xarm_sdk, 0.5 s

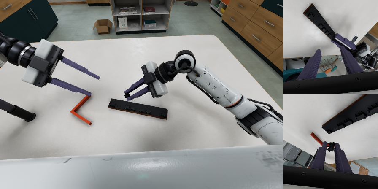R 407 39 125, 0 74 -67, -91 -28 -30, 22. L 397 167 216, -9 -76 -64, 70 -50 50, 56. Base. Camera 141 -4 522, 56 -3 -83, -5 -100 0
right.set_servo_cartesian([407.2, 39.1, 125.2, -155.8, 42.4, -55.9])
right.set_gripper_position(149)
left.set_servo_cartesian([397.3, 166.5, 216.0, 142.1, 35.3, 30.2])
left.set_gripper_position(374)
base.move(0.0, 0.0, 0.0)

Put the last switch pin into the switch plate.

right.set_servo_cartesian([410.2, 77.6, 87.1, -179.6, 18.1, -89.9])
right.set_gripper_position(3)
left.set_servo_cartesian([394.1, 266.4, 231.7, 148.4, 0.6, -6.3])
base.move(0.0, -0.1, 0.0)
